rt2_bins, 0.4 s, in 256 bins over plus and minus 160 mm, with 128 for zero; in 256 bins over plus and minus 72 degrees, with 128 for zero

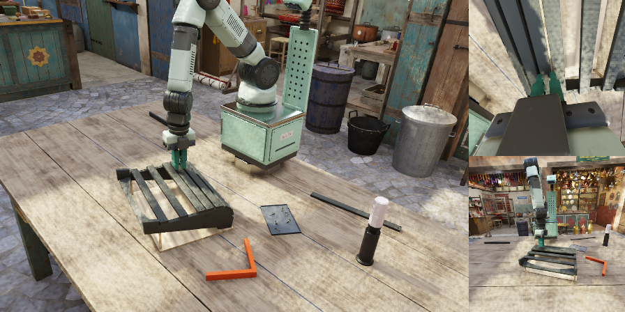R 379 -18 121, 0 -1 -100, 96 -26 1, 14. Camera 998 838 713, -63 -62 -47, -71 70 5

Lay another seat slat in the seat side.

0 120 98 128 129 129 128 255
